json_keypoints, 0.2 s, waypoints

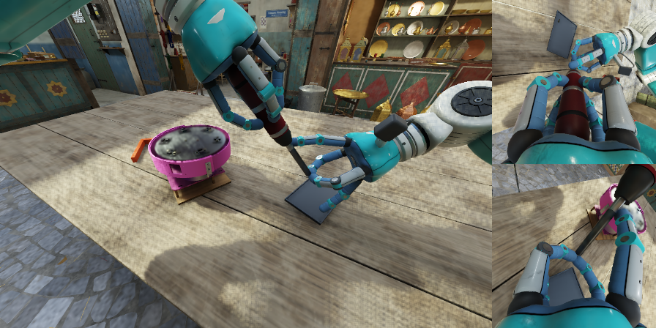R 397 -74 124, -10 84 -53, 98 0 -18, 0, tips 0 -4 111, 76 0 122, 0 6 111, -75 0 122. L 390 11 242, 8 -60 -79, 47 -68 56, 23, tips 0 18 122, 19 0 122, 0 -18 122, -16 0 122. Base. Head 7 37. Camera 163 11 321, 80 10 -60, 13 -99 0
{"right": {"points": [409.6, -175.3, 187.4, 387.6, -74.3, 125.5, 407.3, -74.3, 121.9], "thumb": [0.0, -4.4, 110.9], "index": [75.6, 0.0, 121.9], "middle": [0.0, 6.1, 111.2], "ring": [-75.5, 0.0, 121.8]}, "left": {"points": [380.4, 82.8, 337.1, 400.0, -3.9, 253.7, 379.9, 25.2, 229.6], "thumb": [0.0, 18.4, 122.0], "index": [19.4, 0.0, 122.4], "middle": [0.0, -17.7, 121.9], "ring": [-16.0, 0.0, 122.3]}, "base": [0.0, 0.0, 0.000], "head": [0.126, 0.640]}

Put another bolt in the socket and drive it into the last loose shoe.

{"right": {"points": [409.4, -175.3, 187.4, 387.3, -74.4, 125.5, 407.4, -74.3, 121.8], "thumb": [0.0, 2.2, 104.9], "middle": [0.0, -5.8, 101.8], "ring": [-76.0, 0.0, 122.0]}, "left": {"points": [379.9, 82.4, 337.4, 399.6, 3.2, 248.4, 380.1, 17.9, 235.3], "thumb": [1.0, -6.4, 106.0], "index": [-16.6, 3.0, 96.4], "middle": [5.0, 14.3, 99.9], "ring": [15.9, 3.0, 99.4]}, "base": [-0.1, 0.0, 0.000], "head": [0.124, 0.640]}
